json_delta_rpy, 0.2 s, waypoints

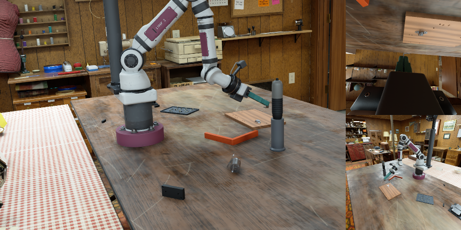R 449 -99 96, 85 1 -53, -1 100 1, 1. Camera -315 -1402 450, 29 92 -25, 95 -32 -7

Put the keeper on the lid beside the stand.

{"arm": {"position": {"x": 2.5, "y": 9.3, "z": -55.7}, "rotation": {"roll": 0.2, "pitch": -0.4, "yaw": 0.1}, "grip": 0.00}}
